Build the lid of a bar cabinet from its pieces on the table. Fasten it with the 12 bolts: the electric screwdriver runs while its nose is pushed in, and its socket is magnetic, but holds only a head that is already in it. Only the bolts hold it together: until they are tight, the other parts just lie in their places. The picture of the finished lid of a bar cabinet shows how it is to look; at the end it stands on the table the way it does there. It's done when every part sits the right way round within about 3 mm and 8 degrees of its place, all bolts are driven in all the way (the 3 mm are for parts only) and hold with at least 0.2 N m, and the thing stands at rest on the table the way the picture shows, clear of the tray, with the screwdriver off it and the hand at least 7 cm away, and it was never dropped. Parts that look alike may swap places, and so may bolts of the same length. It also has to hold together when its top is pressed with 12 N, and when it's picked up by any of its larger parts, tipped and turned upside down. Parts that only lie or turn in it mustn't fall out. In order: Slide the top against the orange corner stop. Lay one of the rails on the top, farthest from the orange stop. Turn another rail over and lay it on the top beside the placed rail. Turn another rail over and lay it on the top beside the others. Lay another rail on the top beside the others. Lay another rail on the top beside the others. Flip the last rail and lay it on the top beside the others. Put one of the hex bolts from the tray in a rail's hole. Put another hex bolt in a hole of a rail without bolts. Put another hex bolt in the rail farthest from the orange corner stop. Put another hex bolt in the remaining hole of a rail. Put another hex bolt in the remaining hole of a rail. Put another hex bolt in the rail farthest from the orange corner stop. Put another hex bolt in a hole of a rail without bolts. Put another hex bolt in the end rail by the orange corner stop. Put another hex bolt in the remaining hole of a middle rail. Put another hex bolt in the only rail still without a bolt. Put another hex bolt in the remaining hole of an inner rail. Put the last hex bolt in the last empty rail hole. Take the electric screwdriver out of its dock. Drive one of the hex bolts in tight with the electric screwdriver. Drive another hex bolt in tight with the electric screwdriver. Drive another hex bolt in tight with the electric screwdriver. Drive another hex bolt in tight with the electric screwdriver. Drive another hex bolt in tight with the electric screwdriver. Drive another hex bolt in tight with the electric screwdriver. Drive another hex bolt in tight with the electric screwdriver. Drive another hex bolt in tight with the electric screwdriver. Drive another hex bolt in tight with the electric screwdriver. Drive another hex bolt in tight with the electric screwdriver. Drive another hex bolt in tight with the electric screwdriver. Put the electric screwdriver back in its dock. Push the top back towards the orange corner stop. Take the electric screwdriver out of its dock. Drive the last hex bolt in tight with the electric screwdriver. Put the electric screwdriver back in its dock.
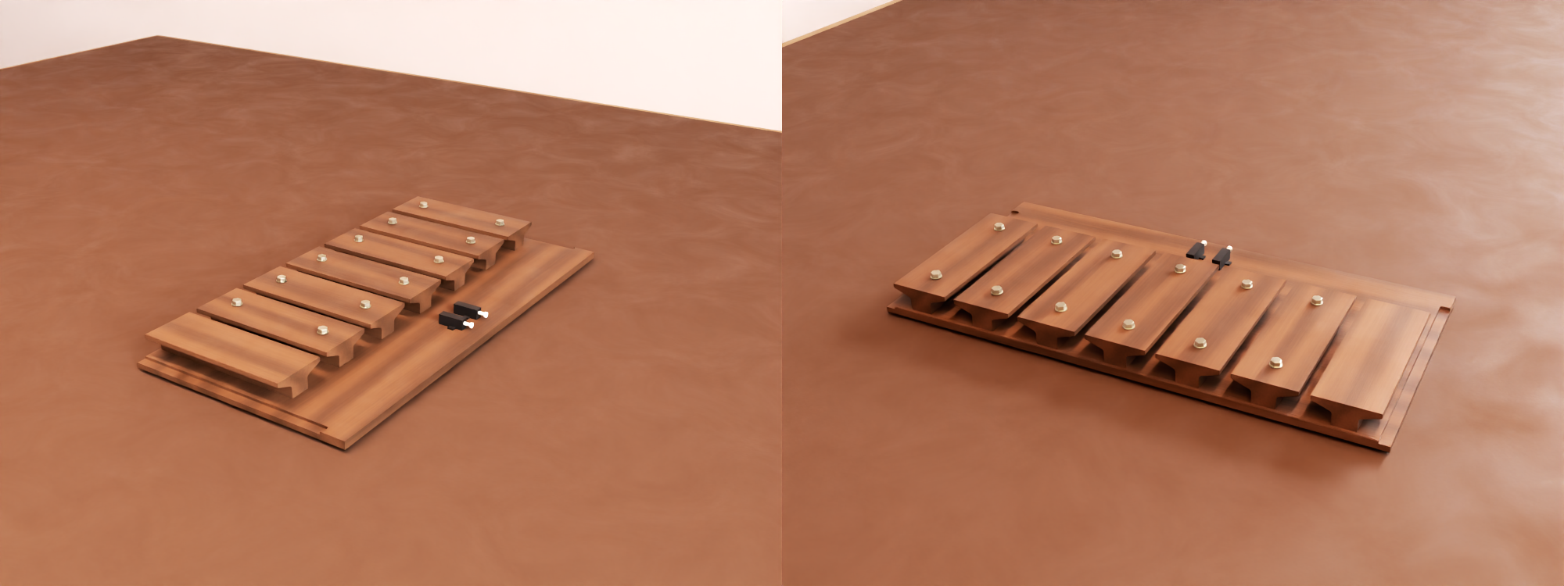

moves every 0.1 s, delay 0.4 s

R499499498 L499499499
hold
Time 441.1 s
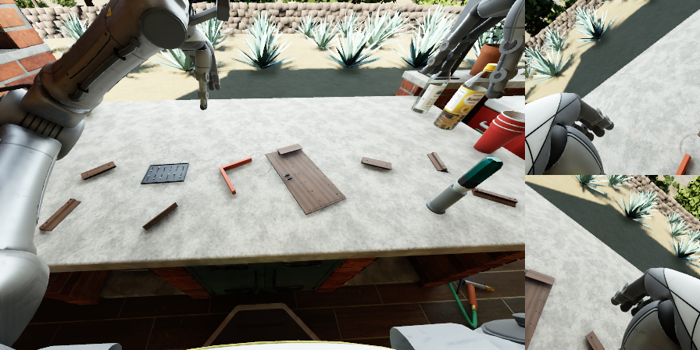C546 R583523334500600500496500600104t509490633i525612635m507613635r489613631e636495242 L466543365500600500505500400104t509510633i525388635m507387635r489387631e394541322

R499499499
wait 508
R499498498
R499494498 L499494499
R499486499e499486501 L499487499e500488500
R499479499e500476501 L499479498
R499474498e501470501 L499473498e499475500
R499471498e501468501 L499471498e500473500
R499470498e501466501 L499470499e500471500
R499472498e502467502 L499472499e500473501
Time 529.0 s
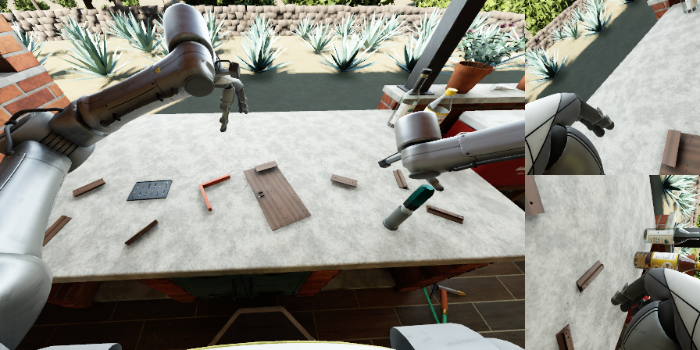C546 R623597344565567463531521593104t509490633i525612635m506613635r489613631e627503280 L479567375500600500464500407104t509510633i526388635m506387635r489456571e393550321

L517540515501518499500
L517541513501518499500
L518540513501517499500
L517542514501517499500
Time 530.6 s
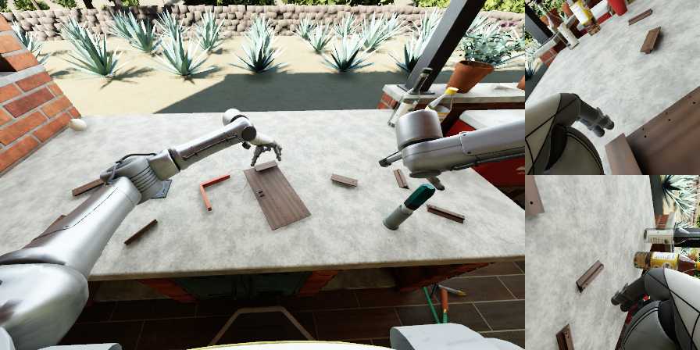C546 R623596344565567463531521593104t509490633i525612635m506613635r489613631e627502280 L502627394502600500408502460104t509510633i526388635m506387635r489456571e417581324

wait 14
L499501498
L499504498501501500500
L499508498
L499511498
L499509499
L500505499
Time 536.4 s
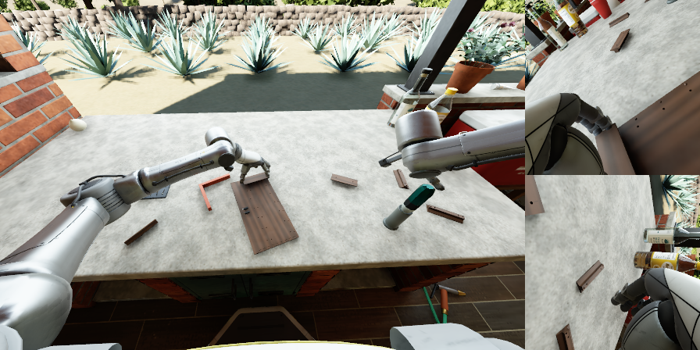C546 R623596344565567463531521593104t509490633i525612635m506613635r489613631e627502280 L489633374502600501408502461092t510502635i526394636m507395636r489453560e395589312

L475499499500499500500t499481502
L479499500t499481502
L485499501t499481502
L489499501t499481502
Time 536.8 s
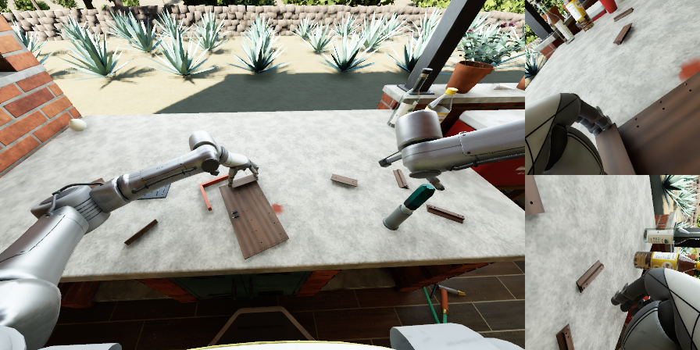C546 R624596344565567463531521593104t509490633i525612635m506613635r489613631e627502280 L477633371502600501410502456092t510502635i526394636m507395636r489453560e385589305

L493499501t499481502
Lt499481502
Lt499481502
Lt499481502
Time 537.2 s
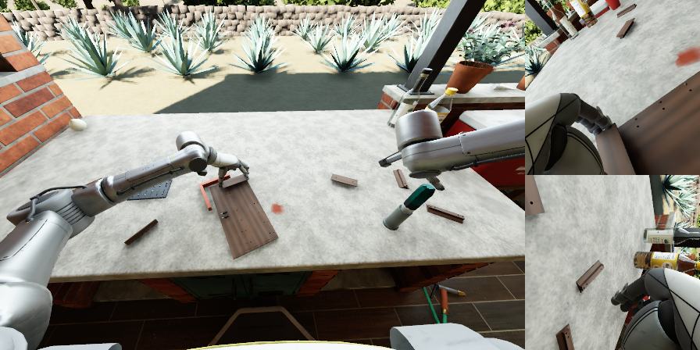C546 R624596344565567463531521593104t509490633i525612635m506613635r489613631e627502280 L468633371502600501411502455092t510502635i526393636m507395636r489453560e380587302

Lt499481502
Lt499481502
Lt499481502
Lt499481502
Lt499481502
Lt499481502
Lt499481502
Lt499481502
Lt499481502
Lt499481502
Lt499481502
Lt499481502
Lt499481502
Lt498481502
Lt498481502
Lt498481502
Lt499481502
Lt499481502
Lt498481502
Lt498481502
Lt498481502
Lt498481502
Lt498481502
Lt498481502
Lt498481502
Lt498481502
Lt498481502
Lt498481502
Lt498481502
Lt498481502
Lt498481502
Lt498481502
Lt498481502
Lt498481502
Lt498481502
Lt498481502
Lt498481502
Lt498481502
Lt498481502
L499499499t498481502
L497499500500499500500t498481502
L495499500500498500500t498481502
L494498501500498500500t498481502
L494498501500498500500t498481502
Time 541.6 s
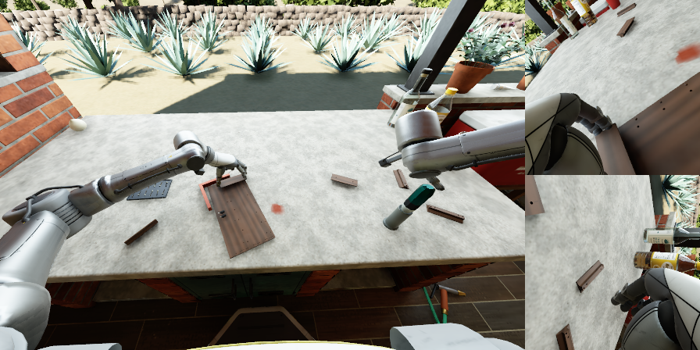C546 R624596344565567463531521593104t509490633i525612635m506613635r489613631e627502280 L466633372502600501411502455093t510503635i526394636m507395636r489453560e379587301

L493499500501498500500t498481502
L494499500501498500500t498481502
L494499500500498500500t498481502
L494499500500498500500t498481502
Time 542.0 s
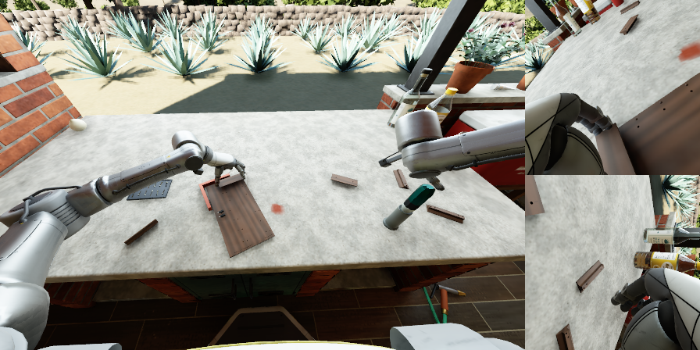C546 R624596344565567463531521593104t509490633i525612635m506613635r489613631e627502280 L465633372502600500412502452092t510503635i526394636m507395636r489453560e378586301

Lt498481502
Lt498482502
Lt498482502
Lt498482502
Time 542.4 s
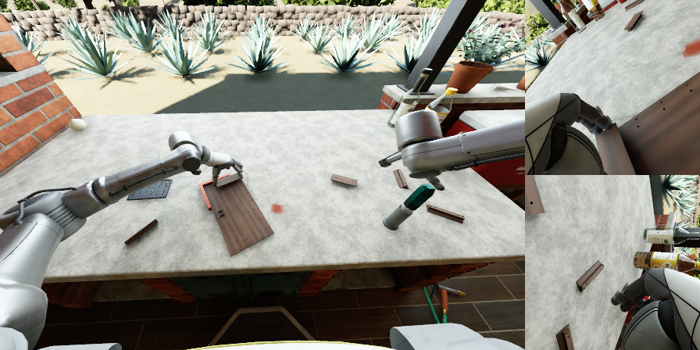C546 R624596344565567463531521593104t509490633i525612635m506613635r489613631e627502280 L462633373502600501414502449092t510503635i526394636m507395636r489453560e377586299

Lt498482502
Lt498482502i499511502
Lt498482502
Lt499482502
Lt499482502
L498500500t499482502
Lt499482502
Lt499482502
Lt499482502
Lt499482502
Lt499482502
Lt499482502
Lt499482502
Lt499483502
Lt499483502
Lt499483502
Lt499483502
Lt499483502
Lt499483502
Lt499483502m499511501
Lt499483502
Lt499483502m499511500
Lt500483502
Lt500483502
Lt500483502
Lt500483502i498512502
Lt500483502
Lt500483502
Lt500483502i499512502
Lt500483502m499510500
Lt500483502
Lt500483502
Lt500483502
Lt500483502
Lt500483502
Lt500483502
Lt500483502
Lt500483502
Lt500483502
Lt500483502
Lt500484502
Lt500485502i499508501m499509500
Lt498499500i499494497m499499498r500502506
Lt497518493i499480489m500483492r499496535
L498499500t496533483i500470481m500466482r497460558
Lt497531482i499474482m500469481r495409541
Lt498518486i499487489m500483486r500412510
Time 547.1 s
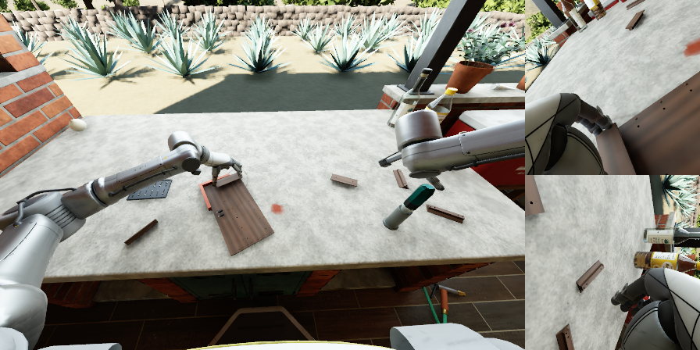C546 R623596344565567463531521593104t509490633i525612635m506613635r489613631e627502280 L462633373502600501414502449093t510503635i526393635m507394636r489454560e377586299

Li499493494m500494493r503448488
Li500497497
Lt500502499r502494496
hold
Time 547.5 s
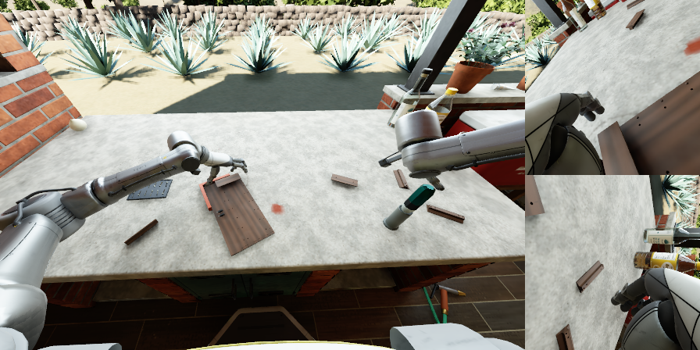C546 R624596344565567463531521593104t509490633i525612635m506613635r489613631e627502280 L461633373502600501414502449104t506530623i525364618m507363619r485411622e377586299

Lr500498499
hold
hold
hold
